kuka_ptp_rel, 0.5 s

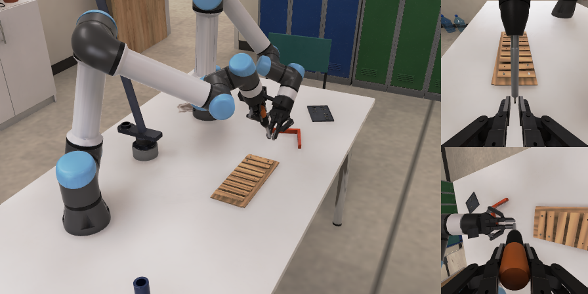R joints 35 14 104 139 65 40, 434 125 222, 3 54 -84, -1 -84 -54, 33. L joints -22 4 138 117 46 56, 438 245 77, -3 -76 -65, -100 3 1, 14. Camera 1014 -1300 1013, -40 76 -52, 89 45 -2

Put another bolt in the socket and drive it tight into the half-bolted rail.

R: PTP_REL {A1 -0.42, A2 -0.90, A3 0.02, A4 -1.08, A5 -0.15, A6 -0.44}
R: GRIP(14.7)
L: PTP_REL {A1 -0.70, A2 -0.33, A3 -0.29, A4 -1.28, A5 0.33, A6 -0.90}
